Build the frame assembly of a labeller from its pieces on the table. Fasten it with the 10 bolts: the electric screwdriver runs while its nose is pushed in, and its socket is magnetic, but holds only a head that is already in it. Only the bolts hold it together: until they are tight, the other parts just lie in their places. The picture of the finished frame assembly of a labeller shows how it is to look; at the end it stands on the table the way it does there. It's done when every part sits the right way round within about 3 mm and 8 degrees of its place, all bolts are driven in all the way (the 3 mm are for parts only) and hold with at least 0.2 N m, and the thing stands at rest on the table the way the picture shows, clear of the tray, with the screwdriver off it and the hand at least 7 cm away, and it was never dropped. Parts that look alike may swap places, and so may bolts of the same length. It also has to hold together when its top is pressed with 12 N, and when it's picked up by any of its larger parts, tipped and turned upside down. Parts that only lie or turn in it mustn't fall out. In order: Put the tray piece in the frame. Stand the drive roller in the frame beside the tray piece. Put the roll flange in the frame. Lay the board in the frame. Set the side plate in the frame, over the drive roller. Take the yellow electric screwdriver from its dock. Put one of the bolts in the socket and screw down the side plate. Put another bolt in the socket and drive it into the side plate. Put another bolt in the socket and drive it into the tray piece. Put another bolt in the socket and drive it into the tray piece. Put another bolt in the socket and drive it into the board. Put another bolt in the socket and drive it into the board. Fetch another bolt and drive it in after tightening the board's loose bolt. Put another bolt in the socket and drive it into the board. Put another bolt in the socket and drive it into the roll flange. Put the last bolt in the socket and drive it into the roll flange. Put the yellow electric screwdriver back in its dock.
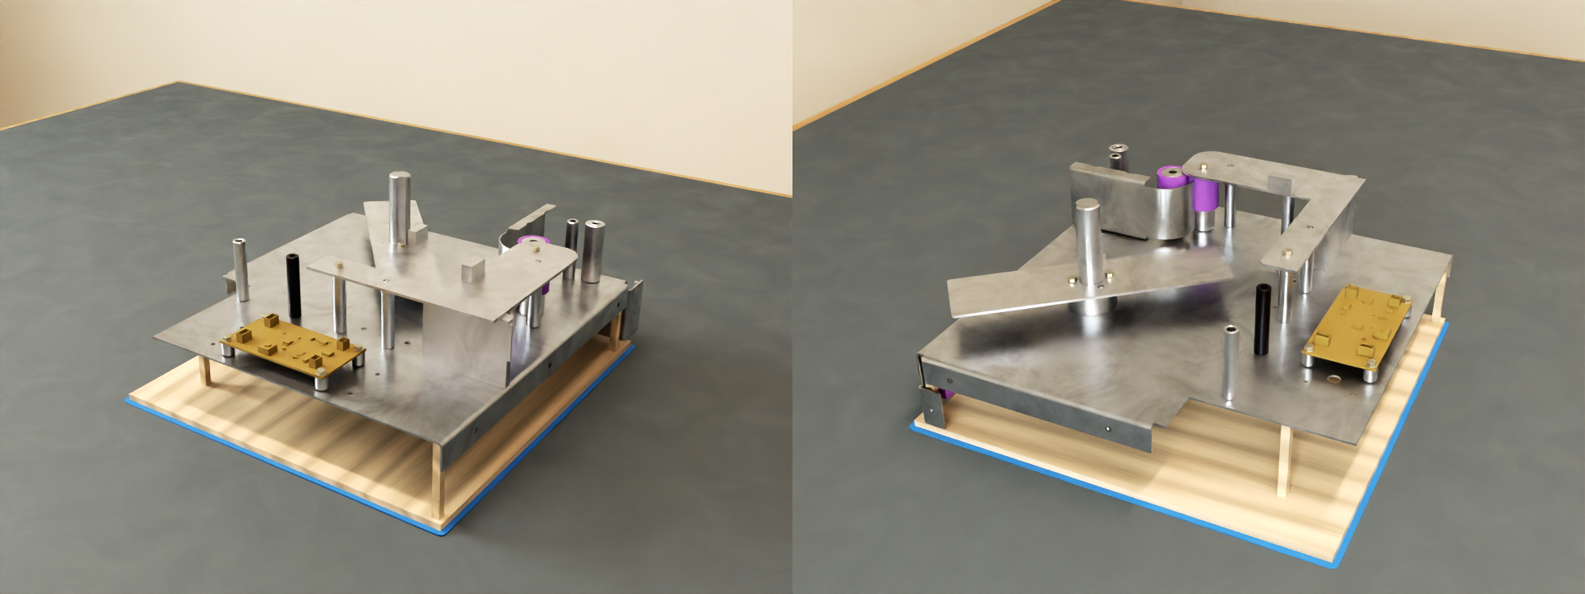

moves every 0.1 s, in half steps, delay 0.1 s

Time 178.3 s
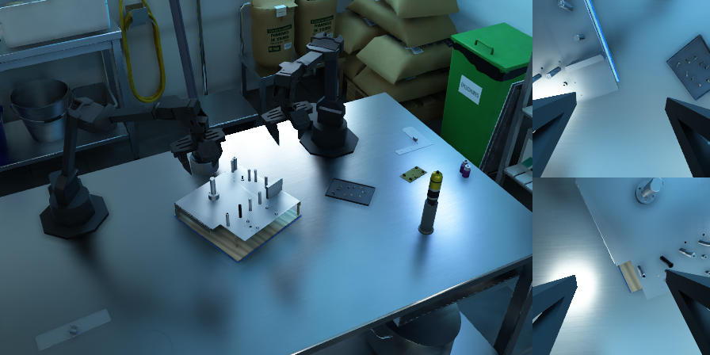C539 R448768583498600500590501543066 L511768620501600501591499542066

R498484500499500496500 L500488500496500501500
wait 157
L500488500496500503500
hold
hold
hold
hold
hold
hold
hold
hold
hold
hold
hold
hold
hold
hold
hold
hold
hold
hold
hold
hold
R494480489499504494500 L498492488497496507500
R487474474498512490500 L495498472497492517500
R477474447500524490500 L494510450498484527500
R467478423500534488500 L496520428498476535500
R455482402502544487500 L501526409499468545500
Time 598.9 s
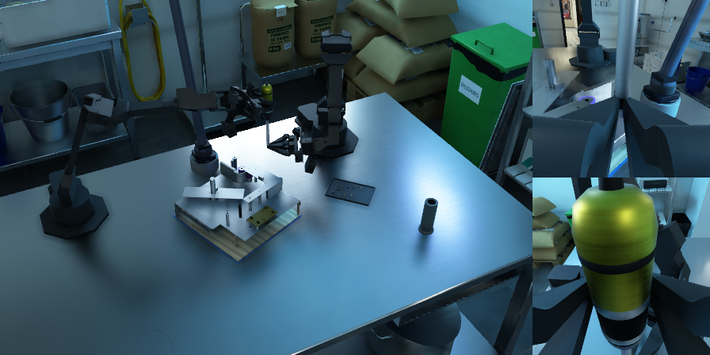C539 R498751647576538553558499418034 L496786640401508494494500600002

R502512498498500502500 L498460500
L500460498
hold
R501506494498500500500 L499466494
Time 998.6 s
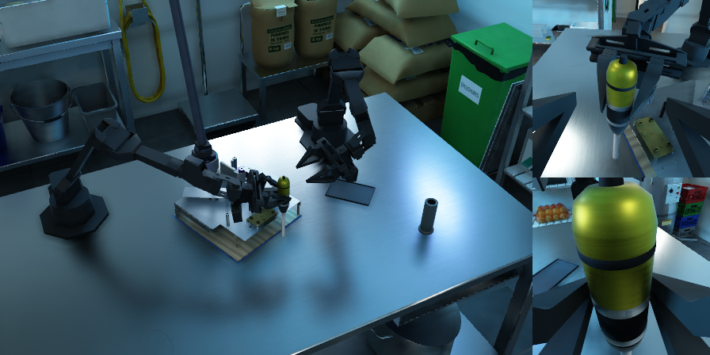C539 R512781575592534519520500402034 L522761575412528461459497591066

hold
hold
R500442500
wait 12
L498476500
L489482496
L480488487494500501500
L466494481
L456498477494498503500
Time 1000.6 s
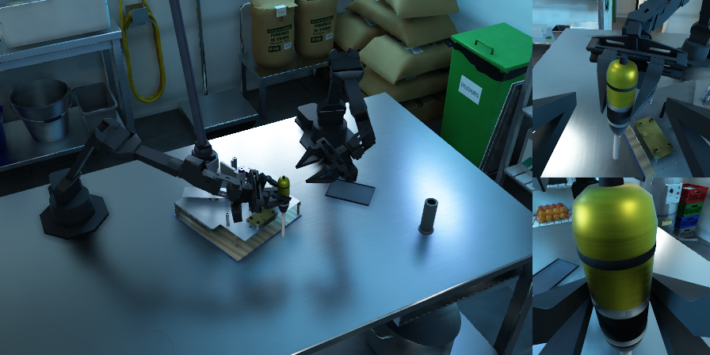C539 R512781575592533519520499402034 L521762574412528461459497591066

L449498476
L447498476
L450496478494500503500
L454494479
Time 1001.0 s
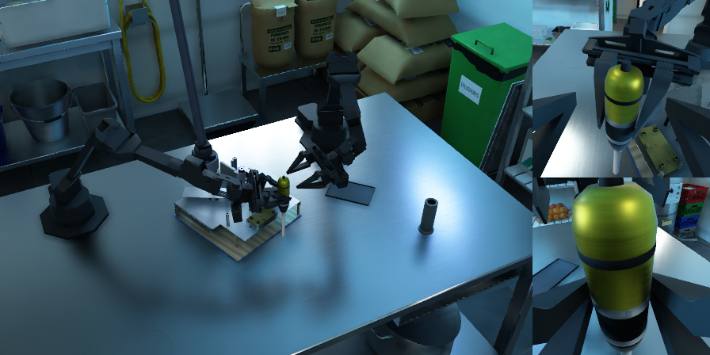C539 R512781575592533519520499402034 L513765571412527461458497591066

L462492482
L473488486
L484486491
L493482495
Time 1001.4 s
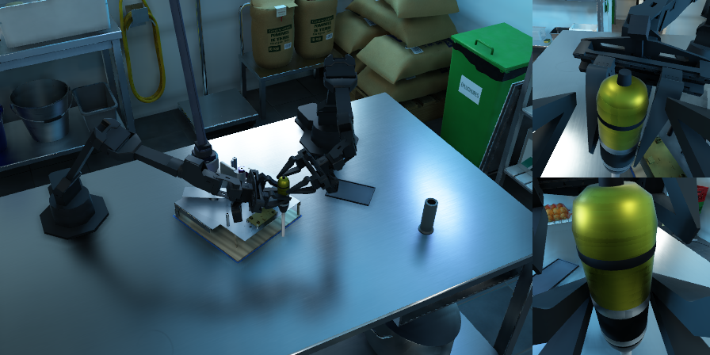C539 R512781575592533519520499402034 L507767569412527461459497591066

L498474498
L500470502494500501460
L500468502494500501460
L500468502494500501460
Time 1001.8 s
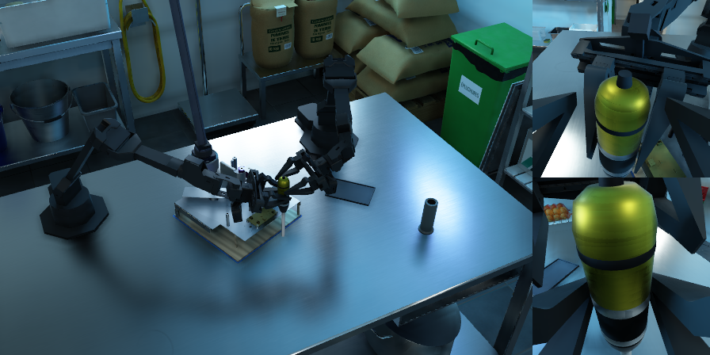C539 R512781575592533519520499402034 L507767569412527461459497591056

L500468502494500501460
L500468502492500501460
L500468502492500501462
hold
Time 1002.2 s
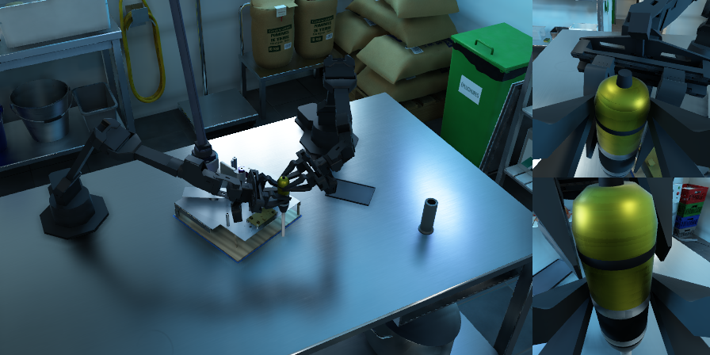C539 R512781575592533519520499402034 L507767569412527461459497591035

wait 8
R500448500498500490528 L499464504
R500456500499500492500 L499458504
R500460500 L499454504490500502500
hold
